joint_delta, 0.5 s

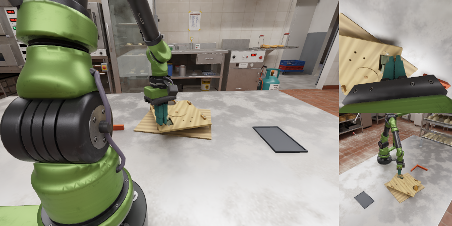R joints 4 18 -16 125 -3 44 -73, 313 -107 58, 0 0 -100, -57 82 0, 6. Camera -174 -122 314, 90 -2 -43, -3 -100 -1

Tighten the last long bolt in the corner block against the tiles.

R416507412506543501905499
